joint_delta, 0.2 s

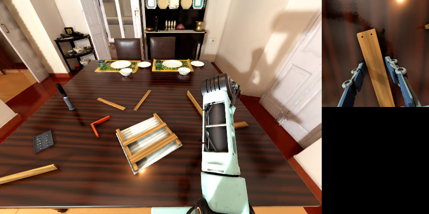R joints 6 63 -36 68 32 63 37, 569 -271 26, -10 -2 -99, 98 17 -10, 54. Torso joints 305. Base. Camera 4 134 690, 75 -1 -66, -1 -100 0

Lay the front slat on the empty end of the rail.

R500500500500500500500460
